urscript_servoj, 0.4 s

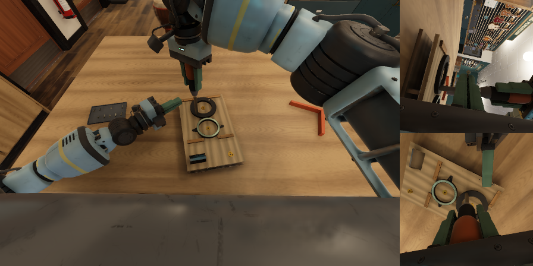R joints 123 -2 -80 59 -89 105 -77, 556 27 180, -11 -5 -99, 65 75 -11, 36. L joints 65 46 -59 109 64 2 -102, 560 85 94, 62 -78 0, 0 0 100, 2. Torso joints 348. Base. Camera 200 0 473, 51 1 -86, 1 -100 0
servoj([2.1509, -0.0286, -1.3980, 1.0370, -1.5546, 1.8358, -1.3480]) # right
rq_move(171) # right
servoj([1.1315, 0.8100, -1.0224, 1.8996, 1.1224, 0.0289, -1.7876]) # left
rq_move(251) # left
set_torso([0.348])
set_base([0.000, 0.000, 0.0000])

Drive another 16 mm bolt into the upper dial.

servoj([2.1416, -0.0258, -1.4015, 1.0416, -1.5598, 1.8219, -1.3491]) # right
rq_move(192) # right
servoj([1.1375, 0.8110, -1.0288, 1.8961, 1.1235, 0.0326, -1.7852]) # left
rq_move(255) # left
set_base([0.000, 0.000, -0.0001])
